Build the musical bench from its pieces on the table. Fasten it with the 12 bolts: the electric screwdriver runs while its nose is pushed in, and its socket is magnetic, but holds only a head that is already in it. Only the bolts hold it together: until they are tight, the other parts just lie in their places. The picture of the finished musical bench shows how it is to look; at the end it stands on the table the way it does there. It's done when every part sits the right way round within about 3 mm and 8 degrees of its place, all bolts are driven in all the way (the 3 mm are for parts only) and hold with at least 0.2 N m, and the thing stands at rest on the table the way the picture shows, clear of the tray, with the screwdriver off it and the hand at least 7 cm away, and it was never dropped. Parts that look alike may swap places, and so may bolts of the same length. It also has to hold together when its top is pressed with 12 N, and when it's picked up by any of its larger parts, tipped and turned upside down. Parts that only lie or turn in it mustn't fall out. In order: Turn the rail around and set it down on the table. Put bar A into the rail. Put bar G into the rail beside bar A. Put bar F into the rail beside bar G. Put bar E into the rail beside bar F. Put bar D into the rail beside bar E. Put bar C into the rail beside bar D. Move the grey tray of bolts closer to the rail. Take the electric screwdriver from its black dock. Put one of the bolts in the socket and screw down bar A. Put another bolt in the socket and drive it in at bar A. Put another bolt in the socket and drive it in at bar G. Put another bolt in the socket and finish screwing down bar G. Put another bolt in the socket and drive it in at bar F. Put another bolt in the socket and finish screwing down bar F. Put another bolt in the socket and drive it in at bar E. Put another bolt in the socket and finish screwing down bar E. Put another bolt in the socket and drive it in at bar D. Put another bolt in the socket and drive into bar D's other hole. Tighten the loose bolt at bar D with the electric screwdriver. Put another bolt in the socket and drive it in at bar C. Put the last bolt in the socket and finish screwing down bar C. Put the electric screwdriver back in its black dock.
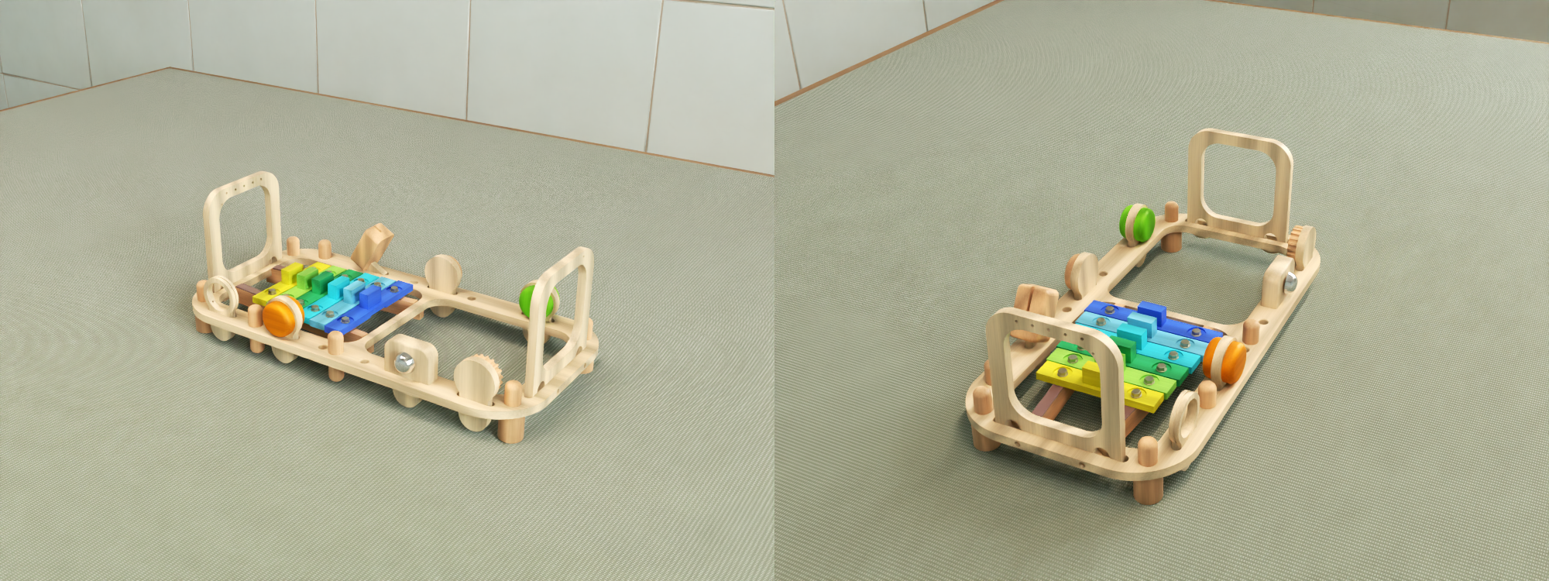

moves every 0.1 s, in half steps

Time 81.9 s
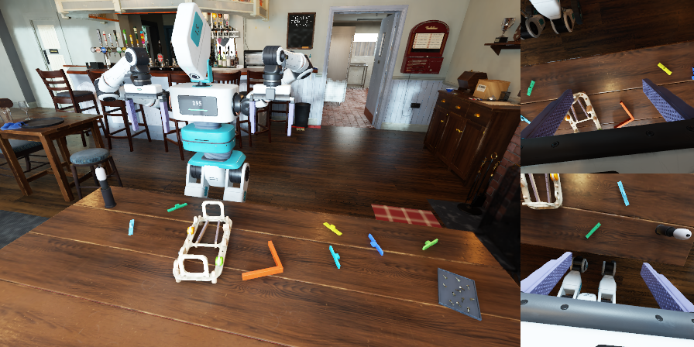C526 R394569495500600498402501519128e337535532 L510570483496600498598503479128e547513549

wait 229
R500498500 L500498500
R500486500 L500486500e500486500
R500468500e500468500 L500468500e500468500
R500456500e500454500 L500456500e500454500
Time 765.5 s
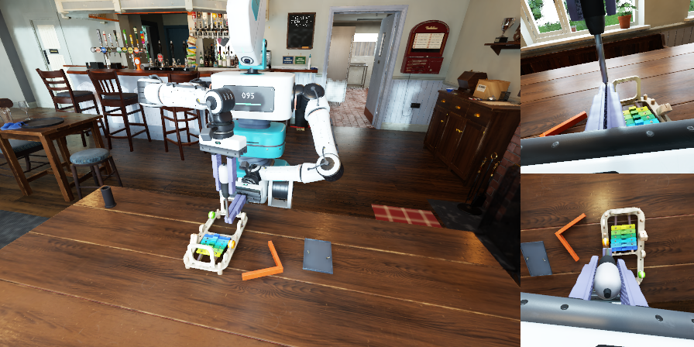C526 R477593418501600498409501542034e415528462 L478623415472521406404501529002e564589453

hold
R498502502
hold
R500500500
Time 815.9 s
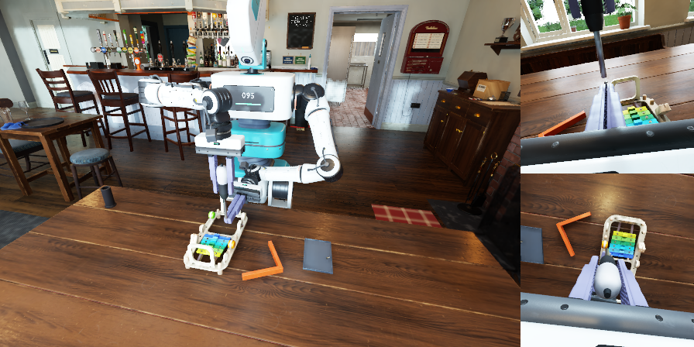C526 R476592415501600499402502520034e416528461 L478623416472521406404501529002e564591454

hold
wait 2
R501498504500512500500
R502498511500530500500e498490502
R502498513500540500500
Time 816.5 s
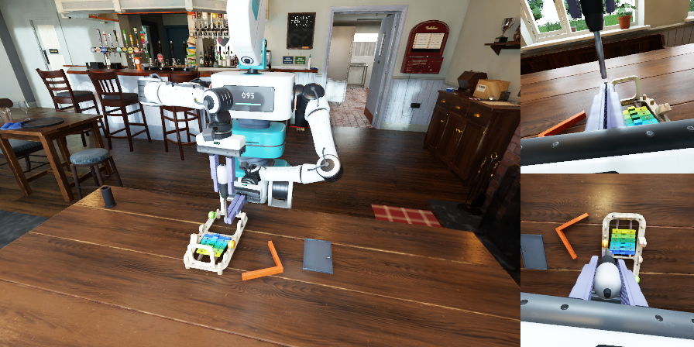C526 R476592416501600498406501534034e415527462 L478623416472521406404501529002e564591454

R502498513500540500500 L500500500
R501500508500528500500
R499500504
R500502502500502500500
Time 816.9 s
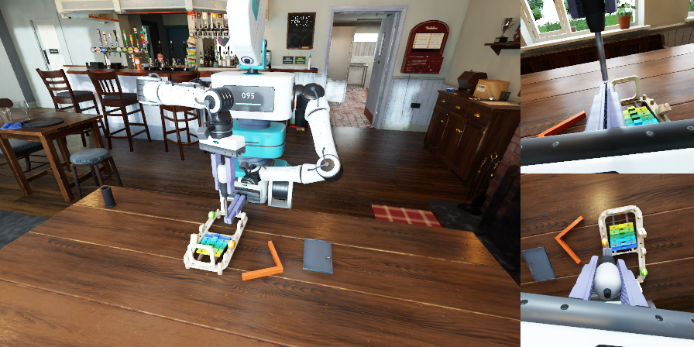C526 R476592418501600498413501549034e414526462 L478623416472521406404500529002e565591454

R500502502
R500502500
R500502500
R500502500
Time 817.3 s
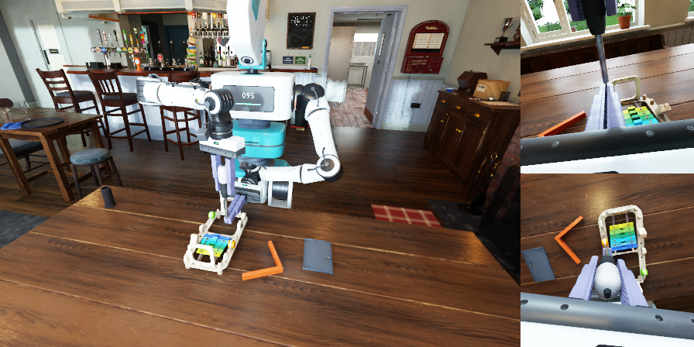C526 R476593418501600498413501549034e414527462 L478623416472521406404501529002e565591454

R502502500
hold
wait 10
L500500500500500500523
R500496500
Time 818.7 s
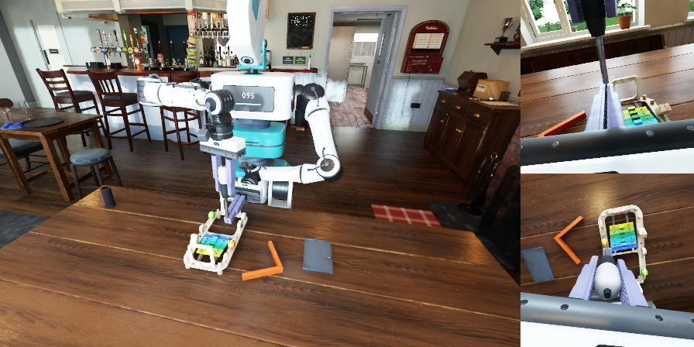C526 R476594418500600498413501549034e414527462 L478623416472521406404500529002e564591454

R500494500
hold
hold
hold
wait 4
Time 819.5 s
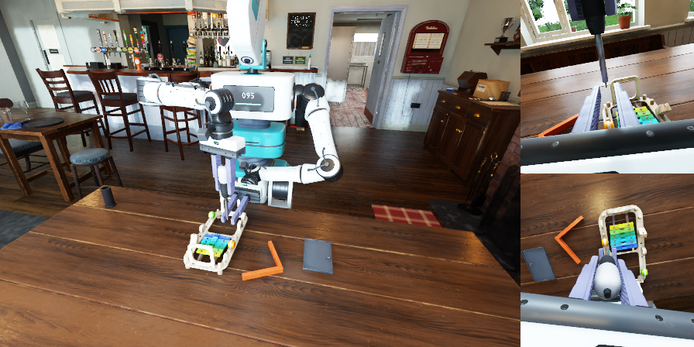C526 R476593418501600498413501549034e414527462 L478623416472521406404500529025e564591454

hold
hold
L500500502
R498498500500498500500 L503498517502500500500e496498499
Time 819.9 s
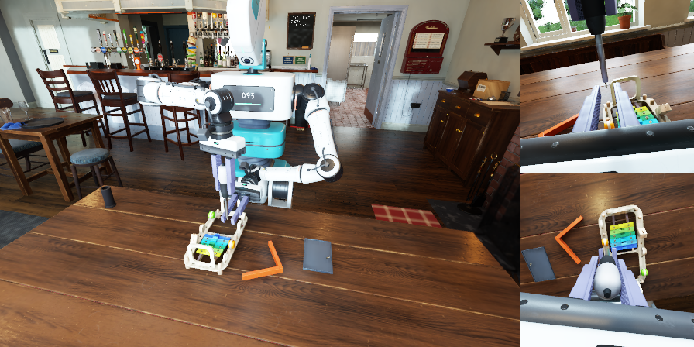C526 R476593418501600498413501549034e414527462 L478623416472521406404500529025e564591454

R494498499500492500500 L504498533504500499500
R488514510500480500500 L492508535524496492500
R483536527500468500500 L472524534549492486500
R482550535500464500500 L462532532562490484500
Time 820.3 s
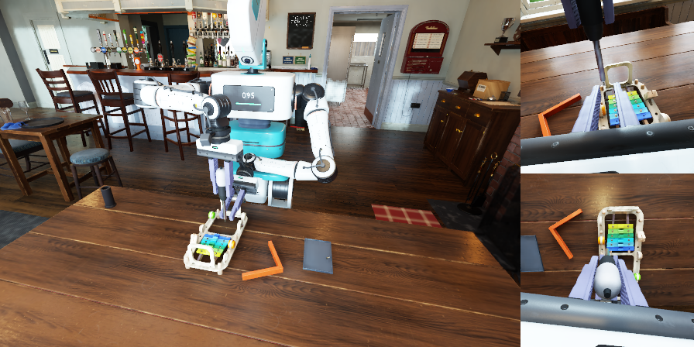C526 R474598421501600498405501532034e411529463 L475627424478546414403500525025e560592455

R486556532500466500500e472522507 L462536532564490483500
R492558523502478500500 L466540531555492485500
R496556511 L471546527545492488500
R499554506 L478554519528496493500
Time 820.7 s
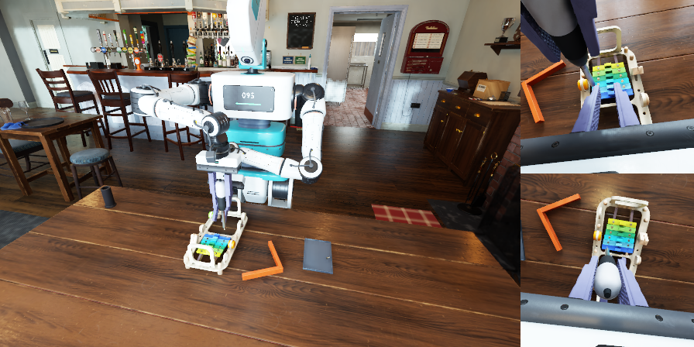C526 R472612426501600499402501520034e407535464 L467637431490577437402503519025e547594457

R498550502 L488558510
R500536500 L495556503
R502520500 L500546502
R500512500 L500532500
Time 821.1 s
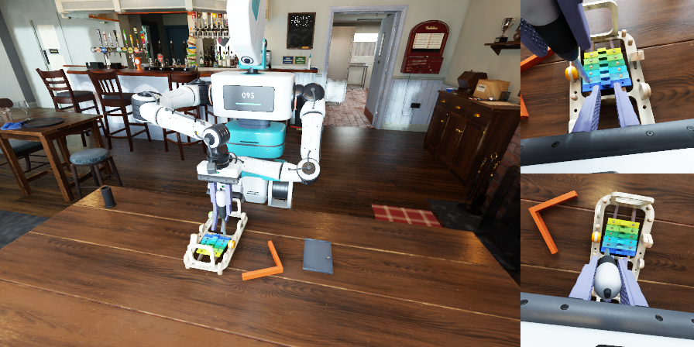C526 R472619426501600499402501520034e407540464 L467648432490578438402503519025e547596460

R498510500 L502518500
L502510500
R500500500 L500506500
L500504500
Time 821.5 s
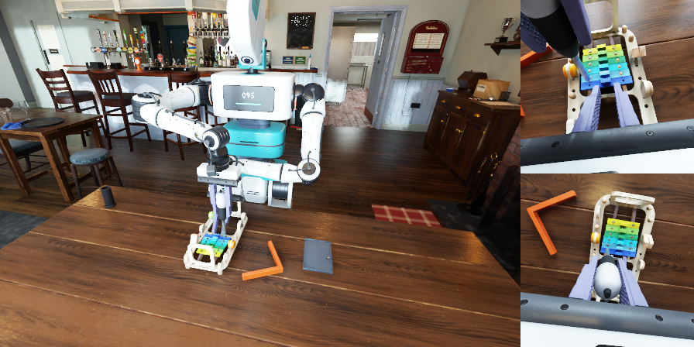C526 R472620426501600499402501520034e407541464 L467650432490578438402502520025e547597460

L500504500
hold
hold
hold
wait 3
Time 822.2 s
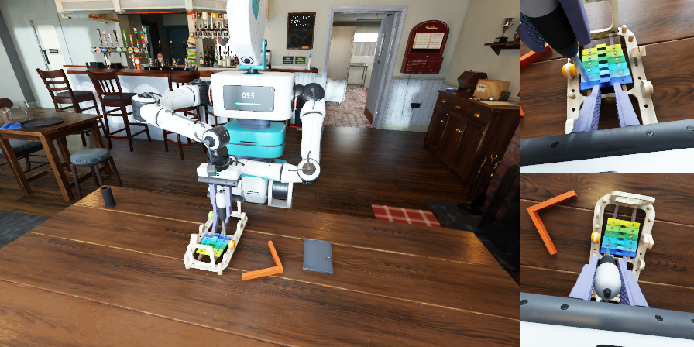C526 R472620426501600499402501520034e407541464 L467651432490578438402502520025e547597460

hold
hold
hold
hold
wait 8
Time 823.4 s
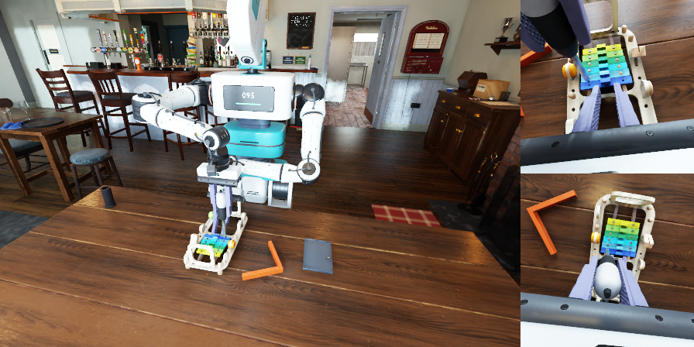C526 R472620426501600499402501520034e407541464 L467651432490578438402502520025e547597460

hold
hold
hold
hold
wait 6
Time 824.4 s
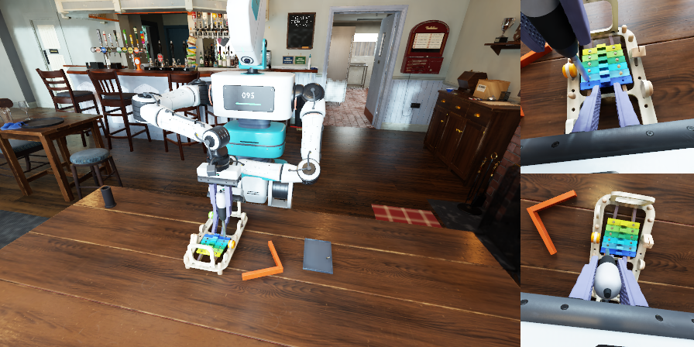C526 R472620426501600499402501520034e407541464 L467651432490578438402502520025e547597460

hold
hold
hold
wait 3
R500500502
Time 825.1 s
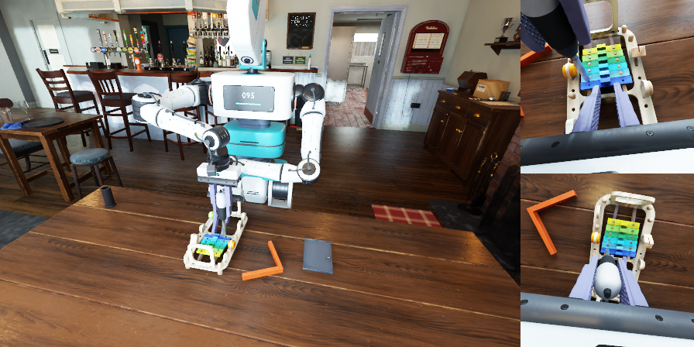C526 R472620426501600499402501520034e407541464 L467651432490578438402502520025e547597460

R501500506
R501502508
R501502504
R502502502e502494500
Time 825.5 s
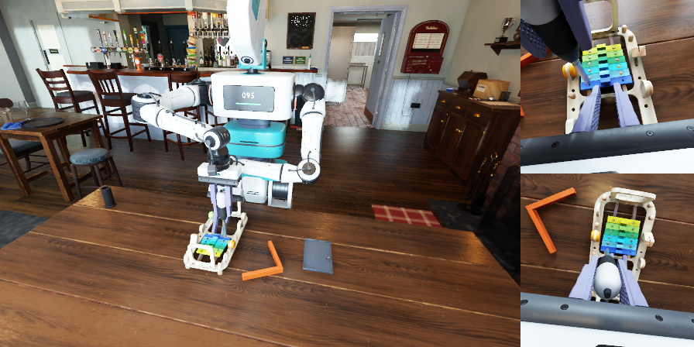C526 R472621427501600499402501520034e407541464 L467651432490578438402502520025e547597460

R502502500
hold
R500500500
R500502500
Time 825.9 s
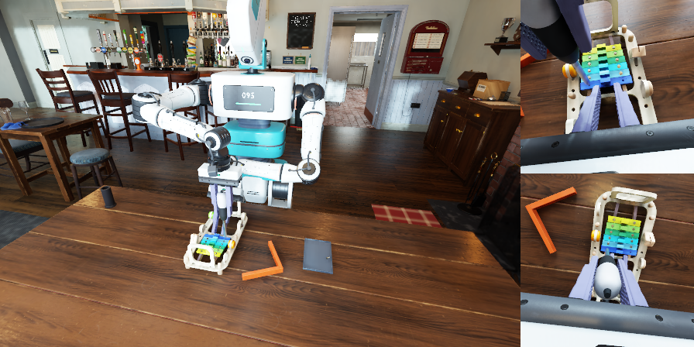C526 R472621427501600499402501520034e407540464 L467651432490578438402502520025e547597460

hold
R500500500
R500500500
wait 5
R500500500
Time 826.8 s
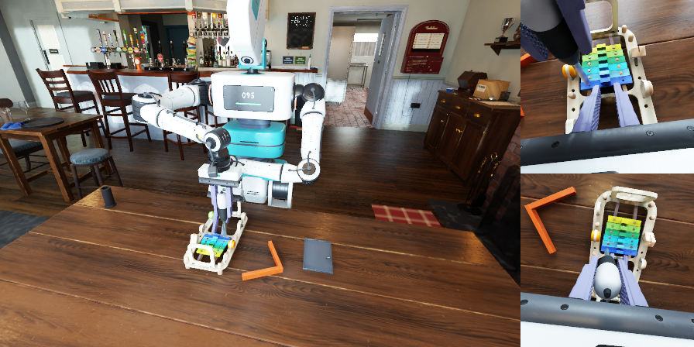C526 R472622427501600499402501520034e407541464 L467651432489578438402502520025e547597460

R500502500
R500504502
hold
R500502500
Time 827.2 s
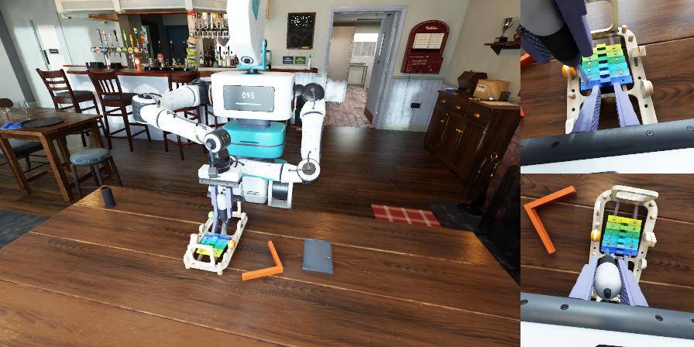C526 R472623427501600499402501520034e407541464 L467651432490578438402502520025e547597460

R500502500
R500502500
R500502500
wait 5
R500502498
hold
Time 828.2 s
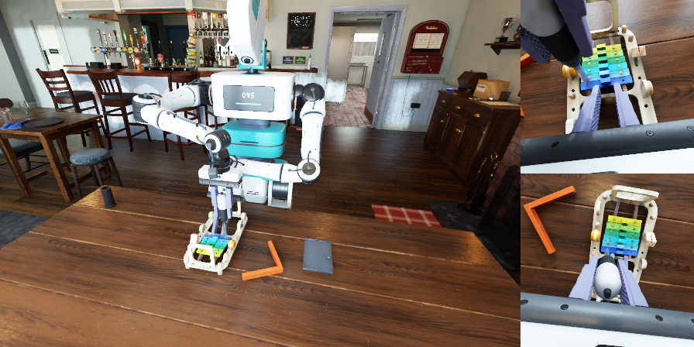C526 R472623427501600499402501520034e407541464 L467651432489578438402502520025e547597460

R500504498
hold
R500502498
hold
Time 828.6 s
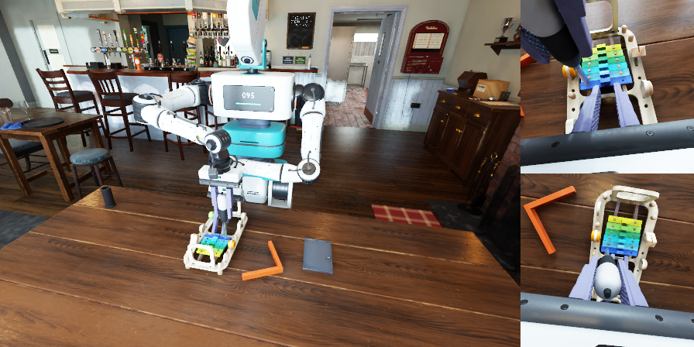C526 R472623427501600499402501520034e407542463 L467651432489578438402502520025e547597460

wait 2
R500504500
R500508500
hold
R498508500
